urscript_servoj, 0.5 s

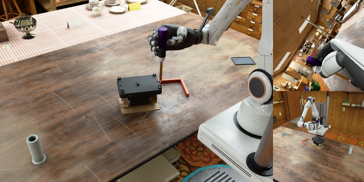R joints 15 12 134 43 124 -96, 410 187 327, -50 86 14, 87 50 1, 28, tips 21 40 177, 30 89 178, 6 89 178, -18 87 172, -39 86 155. Torso joints 428. Camera -271 785 766, 66 -46 -60, -58 -82 0
servoj([0.2675, 0.2174, 2.3453, 0.7547, 2.1649, -1.6705])
rq_move(203)
set_thumb([0.021, 0.040, 0.177])
set_index([0.030, 0.089, 0.178])
set_middle([0.006, 0.089, 0.178])
set_ring([-0.018, 0.087, 0.172])
set_little([-0.039, 0.086, 0.155])
set_torso([0.428])

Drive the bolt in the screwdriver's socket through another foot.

servoj([0.2694, 0.2277, 2.3492, 0.7563, 2.1612, -1.6804])
rq_move(230)
set_thumb([0.021, 0.075, 0.165])
set_index([0.029, 0.069, 0.171])
set_middle([0.006, 0.080, 0.174])
set_ring([-0.017, 0.080, 0.170])
